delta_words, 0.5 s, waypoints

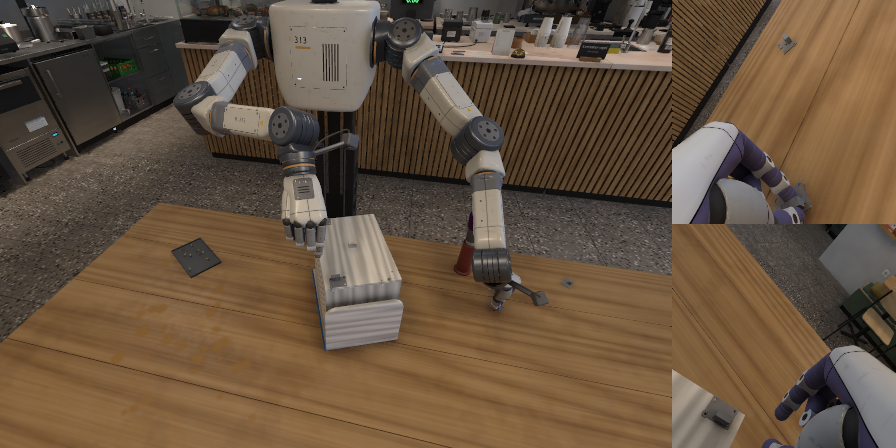R -38 430 477, 3 100 -4, 17 -4 -98, 8, tips 14 31 124, 15 63 126, 6 44 74, -10 40 66, -21 39 60. L 414 695 547, 0 100 0, -77 0 -63, 0, tips 15 -37 125, 16 -56 126, 6 -44 67, -10 -41 60, -21 -40 54. Base. Camera 712, 0 62 79, 100 0 0

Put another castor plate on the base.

R right 1 near 1 tipaway 0t500500500i500500500m500500499r500500499l500500500 L up 28 cw 2t501491497i501507498m500500500r499499499l500500499 B500500500
